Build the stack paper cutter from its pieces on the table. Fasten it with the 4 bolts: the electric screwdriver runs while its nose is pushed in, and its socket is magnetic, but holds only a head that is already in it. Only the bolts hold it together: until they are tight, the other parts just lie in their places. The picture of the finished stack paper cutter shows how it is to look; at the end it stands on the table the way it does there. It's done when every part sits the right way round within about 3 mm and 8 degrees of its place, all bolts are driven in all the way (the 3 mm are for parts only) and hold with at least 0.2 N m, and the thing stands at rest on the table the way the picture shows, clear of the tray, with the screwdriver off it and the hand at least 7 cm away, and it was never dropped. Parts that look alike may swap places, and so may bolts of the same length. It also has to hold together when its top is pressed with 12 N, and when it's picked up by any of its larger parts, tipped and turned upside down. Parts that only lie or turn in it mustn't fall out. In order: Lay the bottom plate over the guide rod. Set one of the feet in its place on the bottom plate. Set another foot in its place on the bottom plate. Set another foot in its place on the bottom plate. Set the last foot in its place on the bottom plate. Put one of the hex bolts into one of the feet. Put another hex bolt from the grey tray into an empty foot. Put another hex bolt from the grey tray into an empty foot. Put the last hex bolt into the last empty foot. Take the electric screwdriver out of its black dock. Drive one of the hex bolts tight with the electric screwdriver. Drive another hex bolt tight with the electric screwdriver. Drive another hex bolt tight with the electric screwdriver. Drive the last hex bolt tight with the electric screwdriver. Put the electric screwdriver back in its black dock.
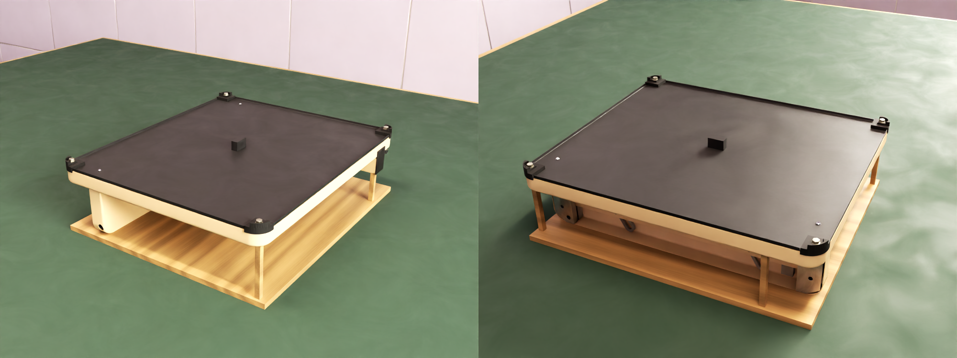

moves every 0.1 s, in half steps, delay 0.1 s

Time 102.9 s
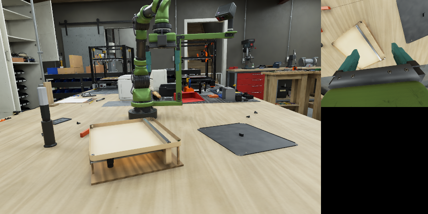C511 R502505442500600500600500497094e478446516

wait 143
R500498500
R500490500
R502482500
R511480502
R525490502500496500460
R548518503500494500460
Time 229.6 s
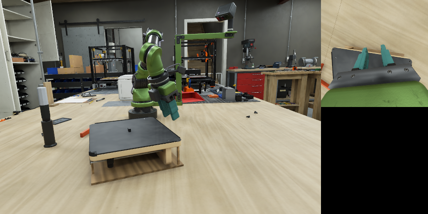C511 R512544427523593528568505427037e496469485

R574502571495436505500
R573502569495436503500
R573500567492436502500
R575498569492438502500
R577498568492438502500
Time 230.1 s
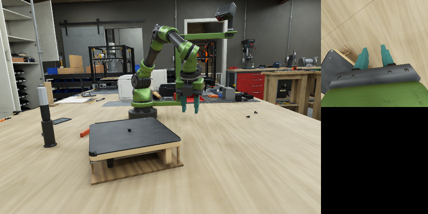C511 R530545444504595530596505471037e503464495

R577498568494436499500
R579502568493436497500
R577504568493438497500
R577504568493438497500e511496522
R577502566493436495500e507498511
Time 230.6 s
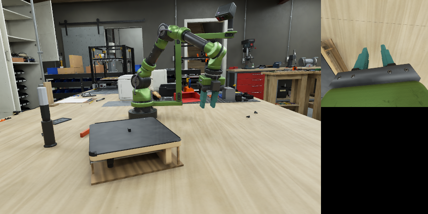C511 R552545464489597520594504534037e510461506

R580502564495436495500e509504504
R583504565495438495500e514510499
R581508566497438495500e520516497
R581512566496436493500e524518499
R581518567496436493500e530524495
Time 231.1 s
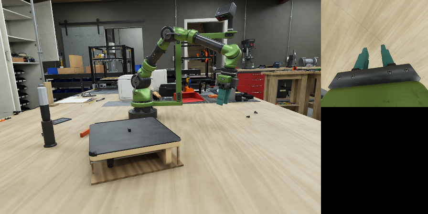C511 R574547481486599507559503581037e515464507

R582522569498438492500e532532488
R583526567500438492500e538542485
R582530563500436490500e540548489
R578532564500436490500e543552492
R574534565500436492500e544560494
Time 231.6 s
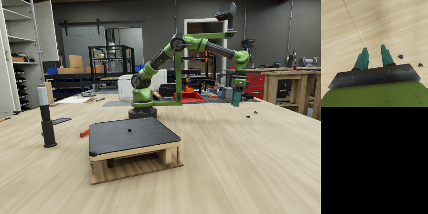C511 R595554499491600499504501600037e525476504

R574534565502436491500e547568497
R576534564504438491500e551574507
R577536566505438493500e554582520
R570540562503444493500e551590525
R550544546503460495500e538590514
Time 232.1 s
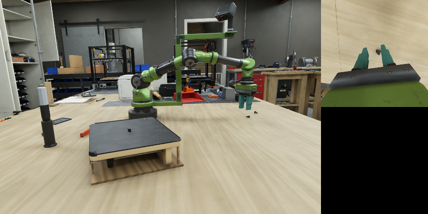C511 R615563517499600499450500587037e539497508

R528544524502478498500e520578499
R512534508
R504522501500498498500
R502510500
hold
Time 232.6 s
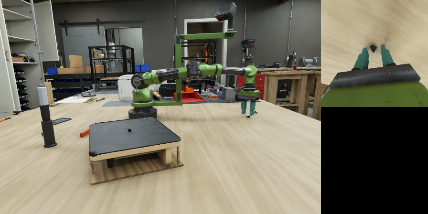C511 R618571520500600500441500581037e542508508

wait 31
R500502500500500500496
R500502498
R500504498
R500508498e499510496
R500510500500500500496
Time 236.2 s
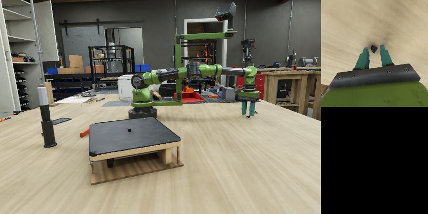C511 R618571520500600500441500581033e542508507

R500510500
R500508500
R500508500
R500508500
R500508500
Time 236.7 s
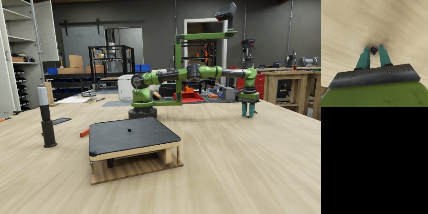C511 R618574519500600500442500581029e542510507

R500506500500500500503
R500504500
R500506500
R500500500
R498500500500500500496
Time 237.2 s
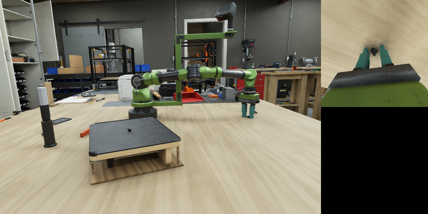C511 R618575519500600500442500581032e542510507

R500500500500500500500
hold
R500500502500500500505
hold
R500500500500500500496
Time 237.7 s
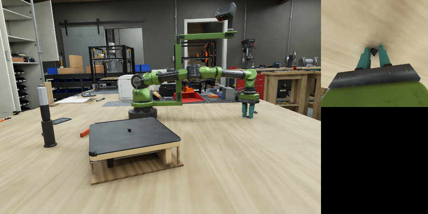C511 R618575519500600500442500581027e542510507

hold
R500500500500500500496
R500500500
R500500500500500500496
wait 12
R500494500
R502486500
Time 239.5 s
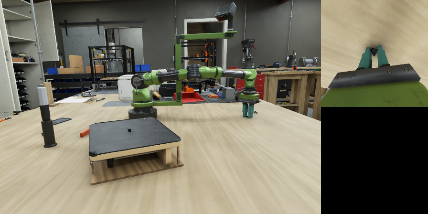C511 R618575519500600500442500581021e542510507

R495472495500504500500
R483458489500508500500
R466448475500518500500
R445446459500528502500
R430444446500534502500e437454424
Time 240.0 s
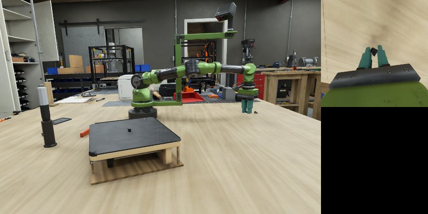C511 R615566517500600500447501585021e538504502

R425444441500536500500
R423448442500538500500
R421454442500538502500
R421460440500538502500
R421464440502538502500e420472455
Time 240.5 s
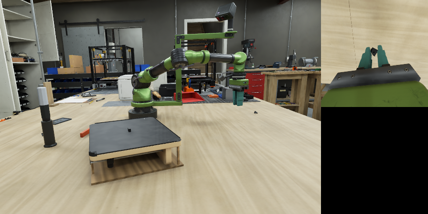C511 R593551500501600499481501598021e515489482

R421470440502538502500
R419478441500538502500
R416486439500538502500e415484468
R415492435500538502500
R413498434500538502500
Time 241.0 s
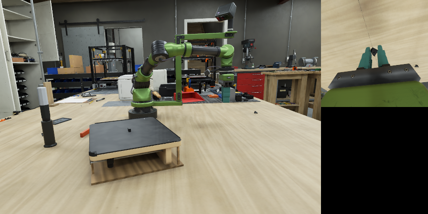C511 R574545486500600500512500599021e497485474

R413498436500538500500e410494484
R413498436500538500500
R414496438500536502500
R416496437500536502500e420496500
R418498437500538500500
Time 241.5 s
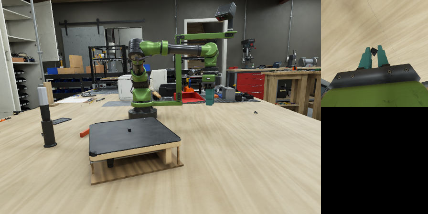C511 R549544467500600500548500588021e469483470

R415502435500538500500
R413502436498538502500e431500512
R413504436500538502500
R415504435500536500500
R418506437500536500500
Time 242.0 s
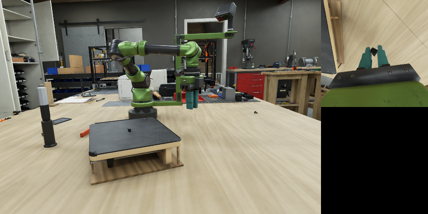C511 R526545450500600500575500566021e451483473

R418508439498538502500e454508513
R418512439498538502500
R416516437500538500500
R415516435500536500500
R415512433500536500500e469514509
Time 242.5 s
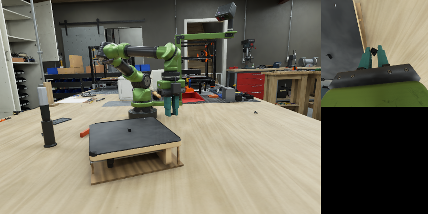C511 R506547435500600500592500539021e441485476

R423514444500532500500
R441518456500526502500
R463520474498516502500
R485518489
R498512498
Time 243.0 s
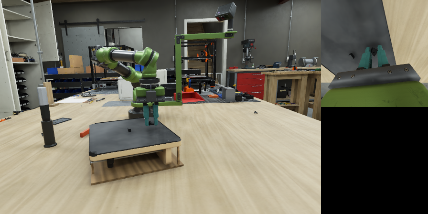C511 R489552422500600501599500514021e436488477

R502506502
hold
hold
hold
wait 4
Re514472509
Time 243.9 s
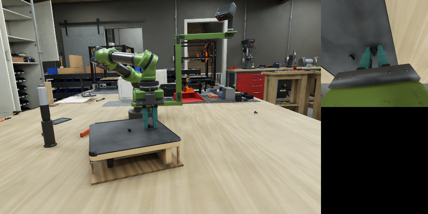C511 R489553422499600500599501514021e435489477

Re526448517
Re535440519
Re537446518
Re541450517
Re545454516
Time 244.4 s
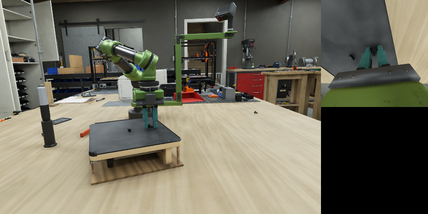C511 R489553422499600500599501514021e442477480

Re547458516
Re549462515
Re549466515
Re548472514
Re548476514
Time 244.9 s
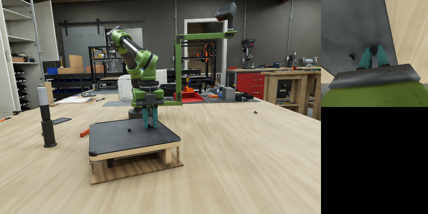C511 R489553422499600500599501514021e454467485

Re550478511
Re550482511
Re547486510
Re543490509
hold
